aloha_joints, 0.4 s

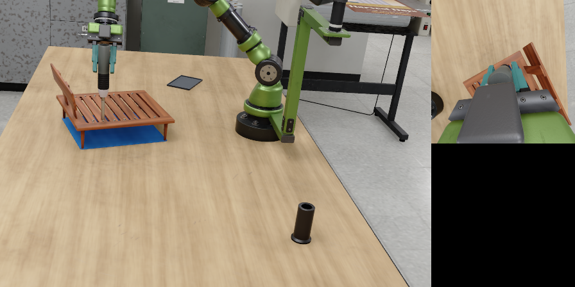R joints 14 41 41 62 -27 91 -100, 511 163 239, 1 44 -90, 100 0 0, 36. Camera 432 1802 748, -14 -90 -40, -99 11 10
[0.247, 0.711, 0.711, 1.090, -0.470, 1.582, -1.737, 0.38]

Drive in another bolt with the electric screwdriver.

[0.247, 0.719, 0.711, 1.108, -0.462, 1.551, -1.729, 0.28]
